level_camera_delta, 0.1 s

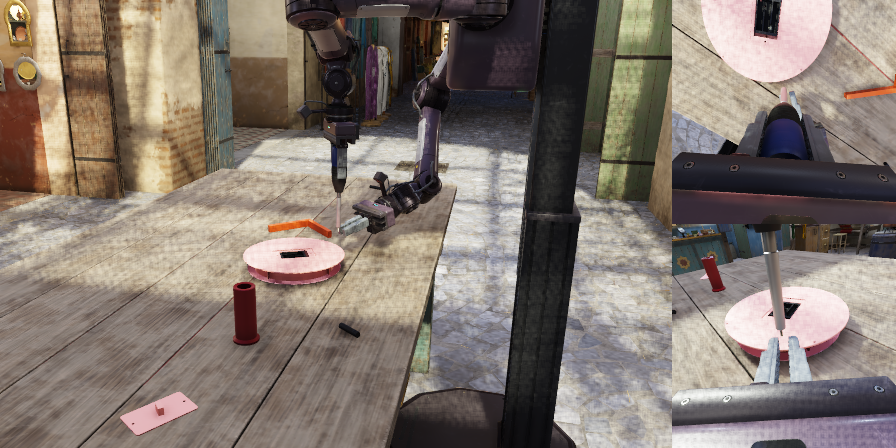R 26 445 1386, -77 24 -59, -61 0 79, 10. L 8 294 1371, 0 100 0, -28 0 96, 37. Base. Camera 1273, 0 30 96, 100 -1 0

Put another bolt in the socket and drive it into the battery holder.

R483499491509496489501 L478501483500491500463 B500500500
